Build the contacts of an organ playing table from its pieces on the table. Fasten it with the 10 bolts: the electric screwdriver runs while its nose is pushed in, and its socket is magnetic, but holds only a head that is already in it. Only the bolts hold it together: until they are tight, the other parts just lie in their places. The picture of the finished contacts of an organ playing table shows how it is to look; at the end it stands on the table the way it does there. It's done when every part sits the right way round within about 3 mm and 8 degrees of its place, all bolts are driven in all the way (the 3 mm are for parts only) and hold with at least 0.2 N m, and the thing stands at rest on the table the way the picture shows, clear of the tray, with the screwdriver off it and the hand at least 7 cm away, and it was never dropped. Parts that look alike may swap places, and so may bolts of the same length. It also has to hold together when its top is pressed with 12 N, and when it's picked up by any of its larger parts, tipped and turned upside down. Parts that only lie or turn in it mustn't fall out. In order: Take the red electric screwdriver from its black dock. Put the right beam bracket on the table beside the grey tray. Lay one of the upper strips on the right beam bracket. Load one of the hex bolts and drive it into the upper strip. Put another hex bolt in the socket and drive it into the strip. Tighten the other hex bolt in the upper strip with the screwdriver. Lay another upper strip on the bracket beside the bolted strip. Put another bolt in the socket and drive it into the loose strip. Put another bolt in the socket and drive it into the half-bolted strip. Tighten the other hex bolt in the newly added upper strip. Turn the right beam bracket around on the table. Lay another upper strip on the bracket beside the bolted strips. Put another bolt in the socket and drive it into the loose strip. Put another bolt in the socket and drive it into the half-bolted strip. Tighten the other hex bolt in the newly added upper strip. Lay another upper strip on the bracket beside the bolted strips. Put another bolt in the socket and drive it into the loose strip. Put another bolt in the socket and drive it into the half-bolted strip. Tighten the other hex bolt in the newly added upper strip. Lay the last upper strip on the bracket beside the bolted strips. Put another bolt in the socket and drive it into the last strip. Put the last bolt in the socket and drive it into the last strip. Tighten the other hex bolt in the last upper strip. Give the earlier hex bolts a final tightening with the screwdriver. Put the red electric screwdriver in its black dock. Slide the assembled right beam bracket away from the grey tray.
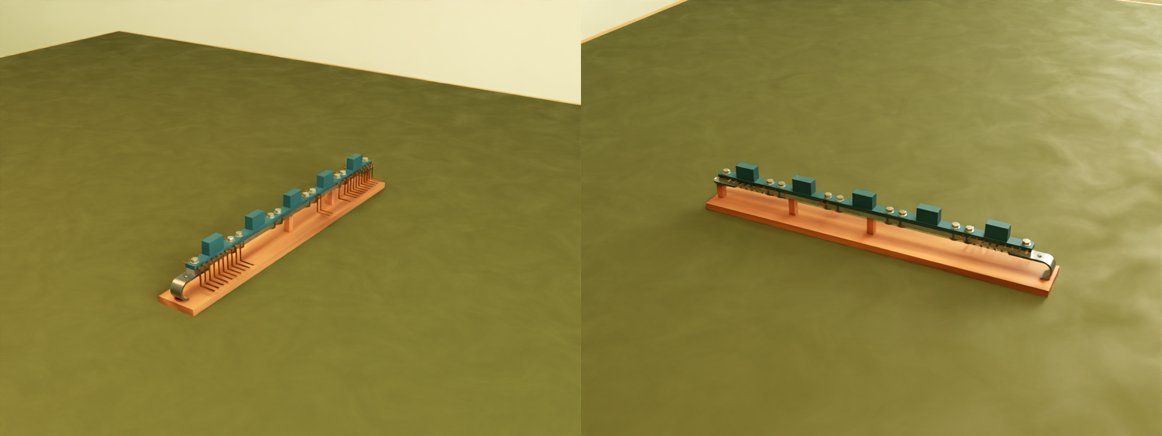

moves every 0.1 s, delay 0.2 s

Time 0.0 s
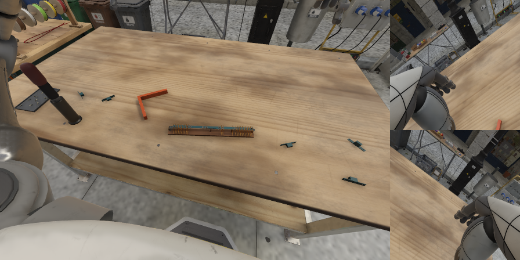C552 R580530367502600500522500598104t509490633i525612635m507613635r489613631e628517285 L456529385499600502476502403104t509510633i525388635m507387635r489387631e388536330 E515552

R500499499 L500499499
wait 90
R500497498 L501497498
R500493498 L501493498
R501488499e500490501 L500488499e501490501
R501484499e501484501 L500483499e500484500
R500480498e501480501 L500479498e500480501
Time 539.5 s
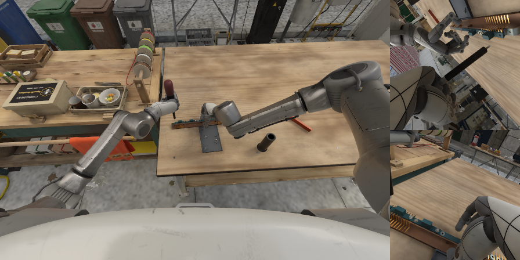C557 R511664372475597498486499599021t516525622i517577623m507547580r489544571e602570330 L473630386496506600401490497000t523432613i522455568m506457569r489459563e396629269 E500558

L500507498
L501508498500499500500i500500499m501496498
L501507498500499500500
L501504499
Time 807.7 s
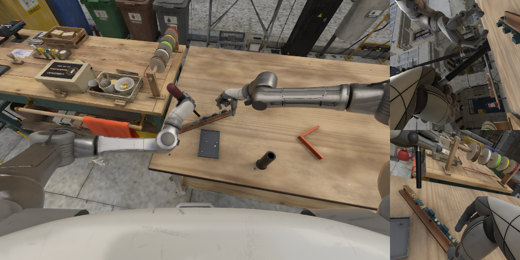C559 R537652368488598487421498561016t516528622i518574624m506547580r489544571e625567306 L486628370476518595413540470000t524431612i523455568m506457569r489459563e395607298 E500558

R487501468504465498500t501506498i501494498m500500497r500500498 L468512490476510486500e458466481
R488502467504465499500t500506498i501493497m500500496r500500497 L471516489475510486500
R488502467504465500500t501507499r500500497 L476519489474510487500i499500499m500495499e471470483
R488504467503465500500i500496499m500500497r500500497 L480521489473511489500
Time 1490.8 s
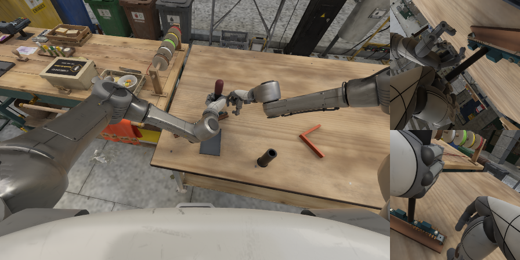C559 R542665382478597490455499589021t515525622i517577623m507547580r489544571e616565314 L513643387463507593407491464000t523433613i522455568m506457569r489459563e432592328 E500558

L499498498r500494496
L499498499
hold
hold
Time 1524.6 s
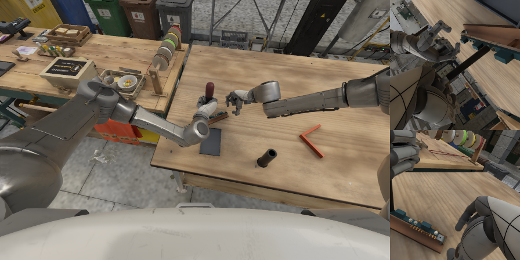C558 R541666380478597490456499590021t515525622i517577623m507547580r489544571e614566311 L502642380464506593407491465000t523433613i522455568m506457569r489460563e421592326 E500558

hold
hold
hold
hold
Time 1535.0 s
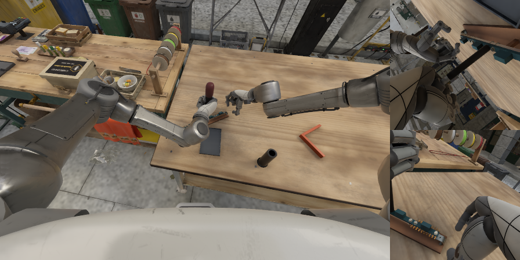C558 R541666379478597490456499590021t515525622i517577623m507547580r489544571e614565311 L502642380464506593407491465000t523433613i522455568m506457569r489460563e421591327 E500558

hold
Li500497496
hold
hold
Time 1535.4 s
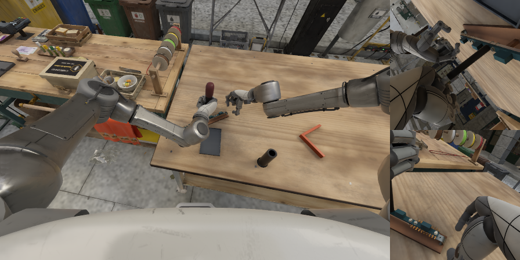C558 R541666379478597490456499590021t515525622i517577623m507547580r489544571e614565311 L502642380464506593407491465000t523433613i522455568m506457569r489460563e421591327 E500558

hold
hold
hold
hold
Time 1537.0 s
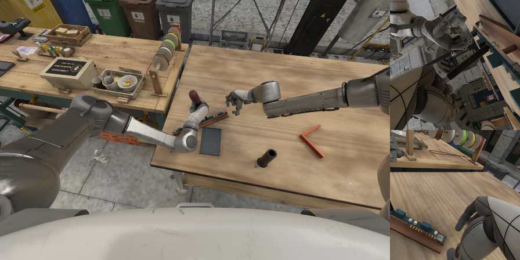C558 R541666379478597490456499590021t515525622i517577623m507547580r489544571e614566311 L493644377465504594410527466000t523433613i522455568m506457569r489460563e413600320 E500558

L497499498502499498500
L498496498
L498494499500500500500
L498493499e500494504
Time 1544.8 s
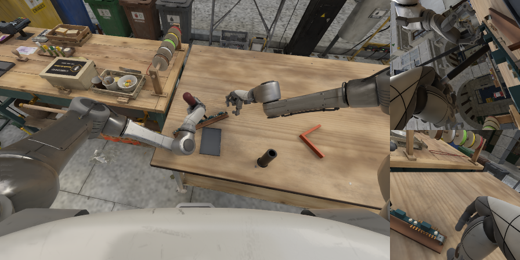C558 R541666379478597490456499590021t515525622i517577623m507547580r489544571e614566311 L491642375465502594413537467000t523433613i522455568m506456569r489459563e412601319 E500558

Li500497496
Lm501494497
hold
hold
hold
hold
Lm499495496
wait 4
L499497499r499494496
L497491498499500500500i500497496
L494482497499499501500
L488472496498497502500
L481465494498496503500e480478506
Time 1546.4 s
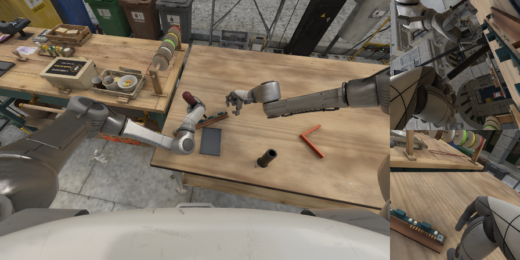C558 R541666379478597490456499590021t515525622i517577623m507547580r489544571e614566311 L490640375465502594413536467000t523433613i522455568m506457569r489460563e411600319 E500558

L472465492498496504500
L465469490497496504500
L460475488497496504500e466478495
L457479488498495505500
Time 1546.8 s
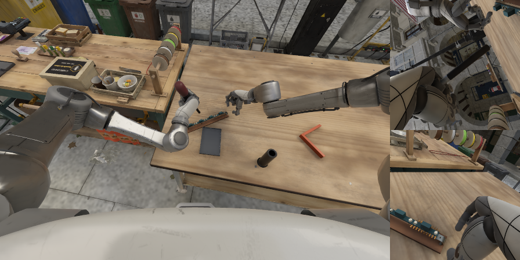C558 R541666379478597490456499590021t515525622i517577623m507547580r489544571e614565311 L480626372460503592413530461000t523433613i522455568m506457569r489460563e402592321 E500558

L455483488498495505500e466480489
L454486488497495504500
L453488487497495504500e465479482
L452490487497495504500r499493496
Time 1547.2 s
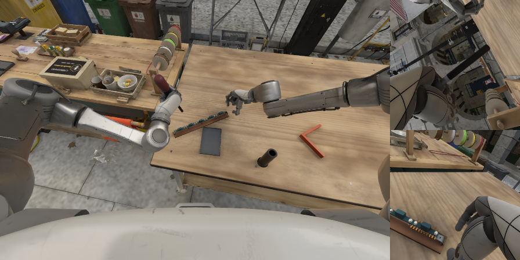C558 R541665379478597490456499590021t515525622i517577623m507547580r489544571e615565311 L462618368455503589413522455000t523433613i522455568m506457569r489460563e387582318 E500558

L452492488497495504500e467479479
L453493488497495504500
L454493489497495504500e470477475
L454495488497495503500
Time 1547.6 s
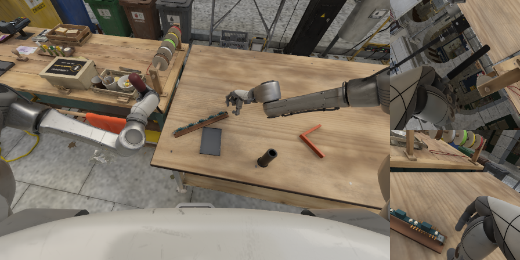C558 R541666379478597490456499590021t515525622i517577623m507547580r489544571e615565311 L441614363449504586415515449000t523433613i522455568m506457569r489460563e371573309 E500558

L453497488497495503500e474476472
L453498488497496504500m500494497
L453498489497496504500
L452499488496495503500e480475468
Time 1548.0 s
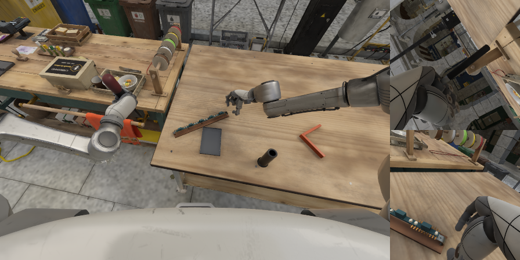C559 R543665382478597490455499589021t515525622i517577623m507547580r489544571e616565314 L421612359443504582418508443000t523433613i522455568m506457569r489460563e360563297 E500558

L452499489496495503500
L453500489495495504500
L455502490495494504500e489480473
L460502491495494504500
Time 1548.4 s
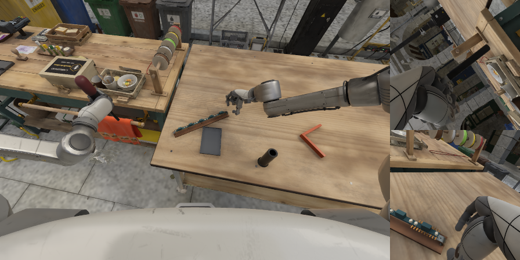C558 R547661380478597490455499589021t515525622i517577623m507547580r489544571e621560312 L405608353437505578422500437000t523433613i522455568m506456569r489459563e355547281 E500558

L471502493496495503500
L482503496497497502500m500495496
L492500498498498501500
hold
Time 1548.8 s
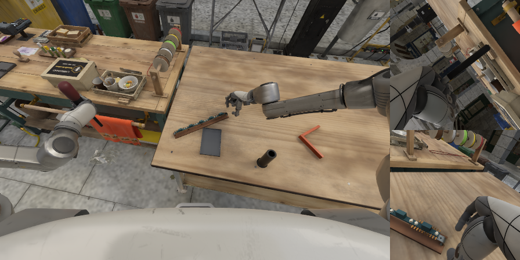C559 R548664380478597490456499590021t515525622i517577623m507547580r489544571e620563311 L389613351432505573427492433000t523433613i522455568m506456569r489459563e350543272 E500558

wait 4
Lr500493496
hold
hold
Li500498496
hold
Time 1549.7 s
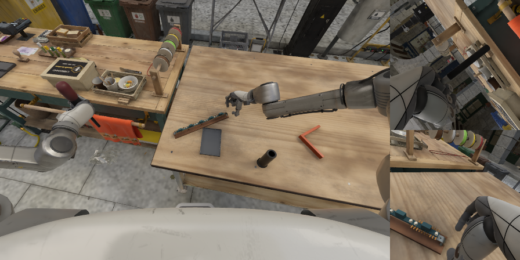C559 R548663379478597490456499590021t515525622i517577623m507547580r489544571e621563311 L387613350431505572428490432000t523433613i522455568m506457569r490460563e350542270 E500558

hold
hold
hold
hold
hold
Lr499494496
hold
hold
hold
hold
Lr499493497
hold
hold
hold
hold
hold
hold
hold
Lr499494496
hold
hold
hold
Li500497496
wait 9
Lr500494496
hold
hold
hold
hold
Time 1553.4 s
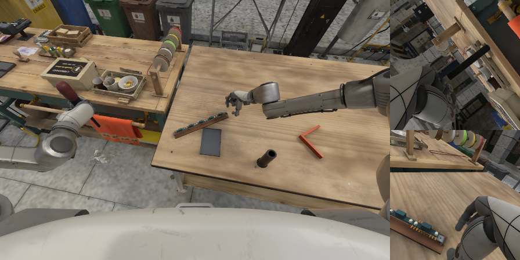C559 R548663380478597490456499590021t515525622i517577623m507547580r489544571e621563311 L387613350431505572428490432000t523433613i522455568m505456569r490460563e350542270 E500558

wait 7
Lm499494497
hold
hold
hold
hold
hold
Lr499493497
Lm500495496
hold
hold
hold
Lm501495496r499494496
hold
hold
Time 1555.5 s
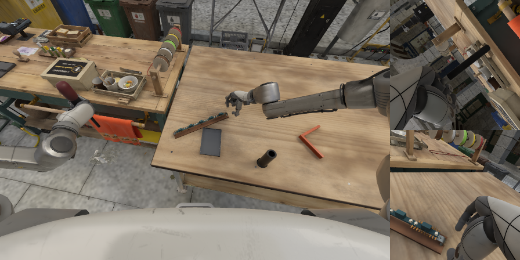C559 R548663380478597490456499590021t515525622i517577623m507547580r489544571e621563311 L387613350431505572428490432000t523433613i522455568m505457569r489459563e350542270 E500558

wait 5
Lm499494496
hold
hold
hold
hold
Lr500494496
Li501497497
hold
hold
hold
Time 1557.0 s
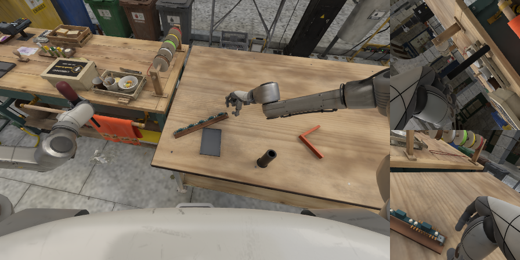C559 R548663380478597490456499590021t515525622i517577623m507547580r489544571e621563311 L387613350431505572428490432000t523433613i522455568m506457569r489460563e350542270 E500558

hold
Lm500495496
Li500497496
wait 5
Lm501494496
Li500497496
hold
hold
hold
R501497499 Lm499494497r499493496
R501494499
R502488498500502500500
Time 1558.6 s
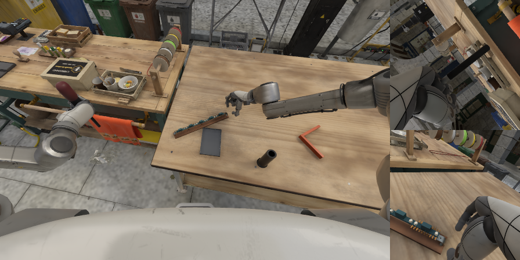C559 R548663379478597490456499590021t515525622i517577623m507547580r489544571e621563311 L387613350431505572428490432000t523433613i522455568m507457569r490460563e350542270 E500558

R504481497500507500500
R508477494501515499500
R513477491501523498500
R518478489500529497500e514496486
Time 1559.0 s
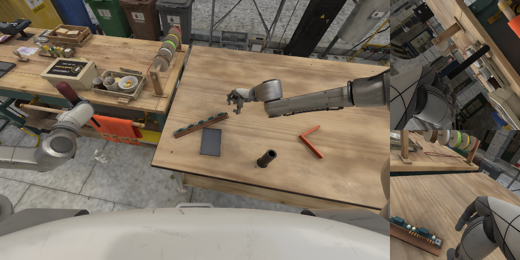C559 R549657379478597492463499593021t515525622i517577623m507547580r489544571e623560309 L387613350431505572428490432000t523433613i522455568m506456569r489459563e350542270 E500558

R521479487500533496500 Lm500495496
R523481485500534496500
R525483483499534496500e505495496 Lr499493497
R529482483498533496500
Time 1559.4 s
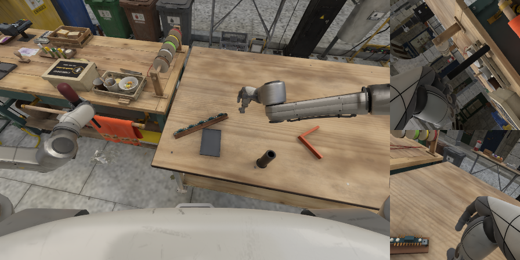C558 R555651377481598502506499600021t515525622i517577623m507547580r489544571e629561305 L386616350430505572428490431000t523433613i522455568m506457569r489459563e349544271 E500558

R532480482498532495500
R536479481497529495500e505485497
R539479480496523495500
R542478479496515494500 Lr499494496
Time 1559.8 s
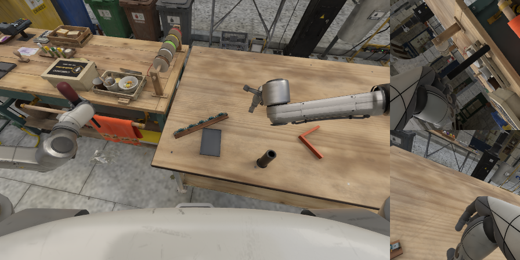C559 R570640368488599508553500585021t515525622i517577623m507547580r489544571e633556300 L387614350431505572428490432000t523433613i522455568m506457569r489459563e350543271 E500558

R543477479496508495500
R542480479495503495500e517474474
R541482480495501495500 Le501499505
R534485483496500496500
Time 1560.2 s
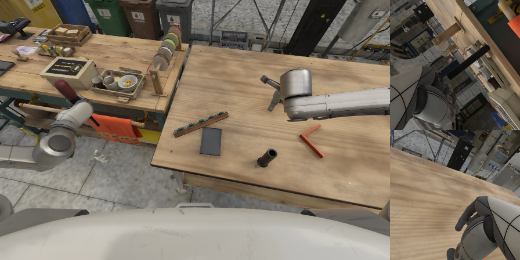C558 R588629360496600505568500573021t515525622i517577623m507547580r489544571e640545293 L387611350431505572428490431000t523433613i522455568m506457569r489459563e350541269 E500558

R524490487497500497500
R513495492
R505496497
hold
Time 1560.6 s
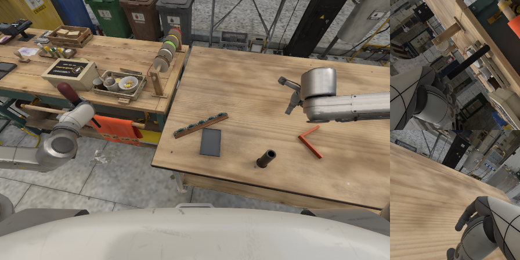C558 R600627354501600499568500573021t515525622i517577623m507547580r489544571e644539284 L386615351430505572428490431000t523433613i522455568m506457569r489459563e349545271 E500558

hold
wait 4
L500497499
L500493499
L501490498
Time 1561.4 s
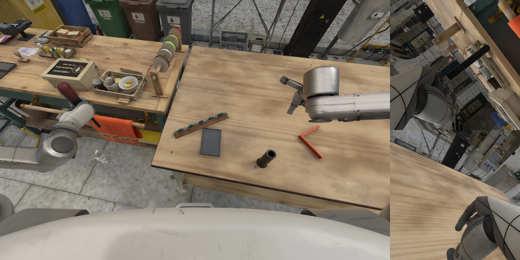C558 R600627354501600499568500573021t515525622i517577623m507547580r489544571e645538283 L386615351430505572428490431000t523433613i522455568m506457569r489459563e349544270 E500558

L501490498r500494496
L500492498
hold
L500498499
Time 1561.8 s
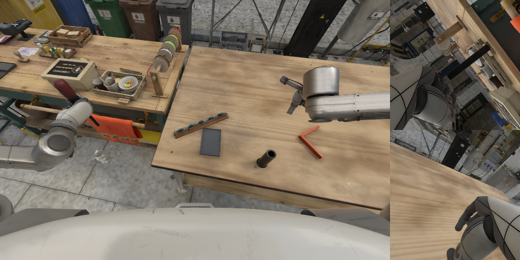C558 R600627354501600499568500573021t515525622i517577623m507547580r489544571e645538283 L386612350430505572428490431000t523433613i522455568m506457569r489460563e349542269 E500558

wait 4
B500499500
Li499498496 B498493499
B496483497
B493472495
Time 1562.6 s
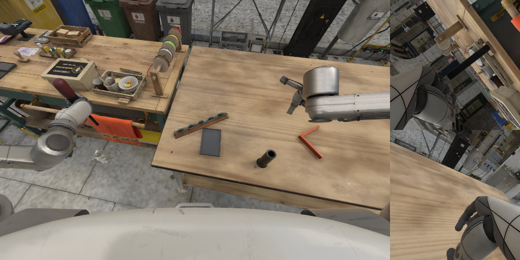C558 R600627354501600499568500573021t515525622i517577623m507547580r489544571e645538283 L386611350430505572428490431000t523433613i522455568m506457569r490460563e349542268 E500558

B490462493
R505501498 B487453491
Li500497496 B486446489
B485441488
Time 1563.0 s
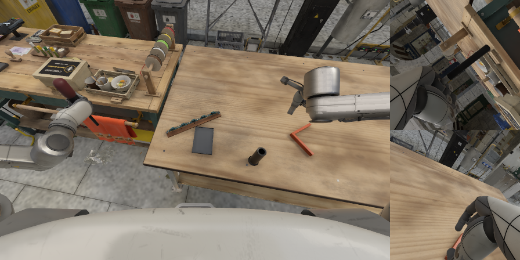C558 R604626353502600499568500573021t515525622i517577623m507547580r489544571e649538281 L390611349431506572428490431000t523433613i522455568m506457569r490460563e353541267 E500558

B484438488
Lr499493496 B483437488
Li501497496 B483438488
B485442489
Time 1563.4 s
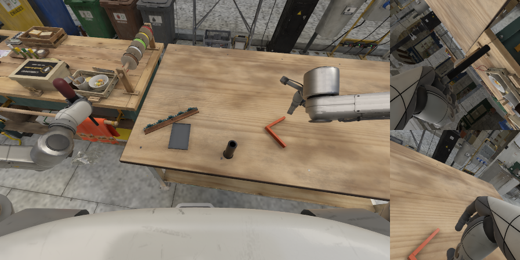C558 R601625355501600499568500573021t515525622i517577623m507547580r489544571e645536283 L387609352431505572428490431000t523433613i522455568m506457569r490460563e349540270 E500558

B486447490
B488454491
B491463493
B493474495
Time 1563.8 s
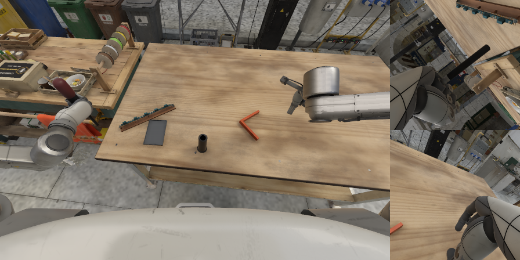C558 R601626352501600499568500573021t515525622i517577623m507547580r489544571e645537281 L387610349430505572428490431000t523433613i522455568m506457569r489460563e349541267 E500558

B496485497
B498493499
B499491499
B497481496
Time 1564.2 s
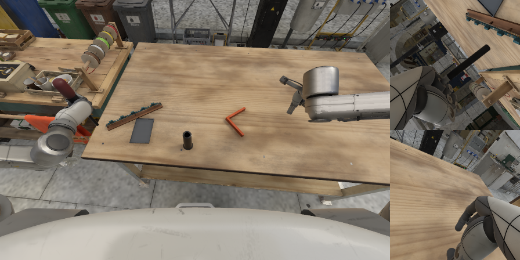C558 R601624357501600499567500574021t515525622i517577623m507547580r489544571e645536287 L387608351430505571429490430000t523433613i522455568m506457569r489460563e350539269 E500558

B495469494
B494458493
B493449491
B491443489
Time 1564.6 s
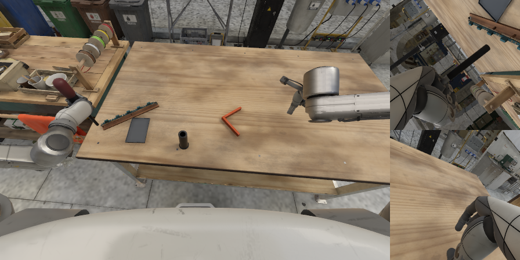C558 R605624356502600499567499574021t515525622i517577623m507547580r489544571e652536285 L391609351430506571429491431000t523433613i522455568m506457569r489460563e356539268 E500558

Li500497496 B490439488
B490436488
B490436488
B490438489
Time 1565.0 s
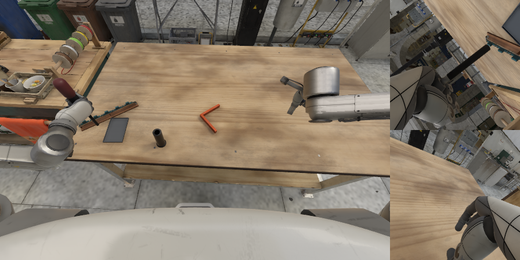C557 R605622355501600499568500573021t515525622i517577623m507547580r489544571e649534283 L391607351430505572428490431000t523433613i522455568m506457569r489460563e353537268 E500558

L501498499 B491441489
B492447490
B493456492
B494466494
